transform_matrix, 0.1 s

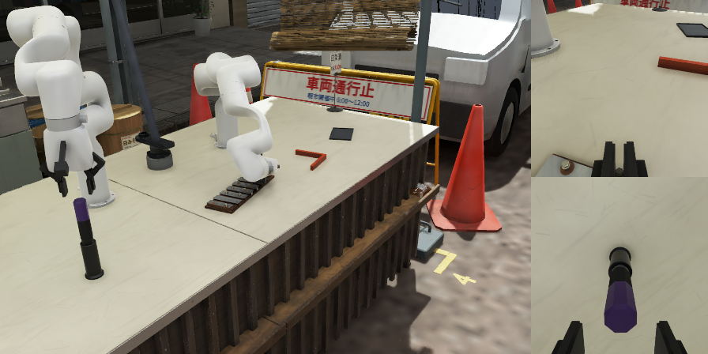R 435 -587 257, 0 0 -100, -68 -73 0, 54. L 422 143 53, -47 81 -34, 87 50 0, 6. Camera 1492 -1143 757, -58 70 -41, 78 63 -3
right matrix: 0.733 -0.680 -0.001 0.435 -0.680 -0.733 0.004 -0.587 -0.003 -0.002 -1.000 0.257; gripper: 0.054
left matrix: -0.172 0.866 -0.470 0.422 0.295 0.500 0.814 0.143 0.940 0.001 -0.341 0.053; gripper: 0.006

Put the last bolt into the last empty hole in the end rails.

left matrix: -0.172 0.866 -0.470 0.423 0.295 0.500 0.814 0.142 0.940 0.001 -0.342 0.051; gripper: 0.000
